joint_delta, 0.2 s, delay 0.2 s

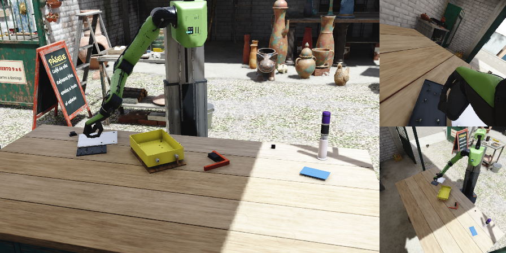R joints -4 41 71 -71 110, 348 -599 823, 14 -10 -99, -26 -96 6, 0, tips 18 41 105, 19 54 107, 7 45 62, -10 43 56. Torso joints 829. Base. Camera 2241 -548 1590, -90 22 -37, 25 97 -3

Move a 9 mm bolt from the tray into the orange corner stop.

R537504598253536501t500505498i500496498m500500500r500500500 B500500500
